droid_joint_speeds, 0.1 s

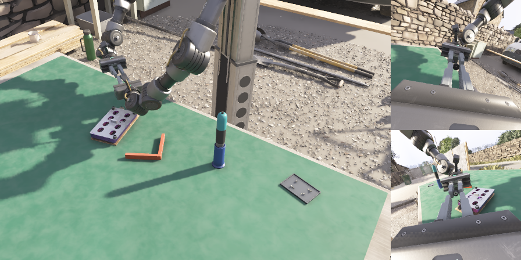R joints 36 21 -95 50 9 60 -138, 440 -31 138, 0 100 0, 100 0 0, 20. L joints 36 19 -95 50 10 58 -138, 440 12 138, 0 -100 0, -100 0 0, 15. Torso joints 946. Base. Camera 740 1324 926, -34 -70 -63, -90 43 2

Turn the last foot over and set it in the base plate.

[0.00, -0.10, 0.00, -0.04, 0.00, -0.05, 0.00, 0.82, 0.00, 0.00, 0.00, 0.00, 0.00, 0.00, 0.00, 0.90, 0.000, 0.000, 0.000, 0.00]
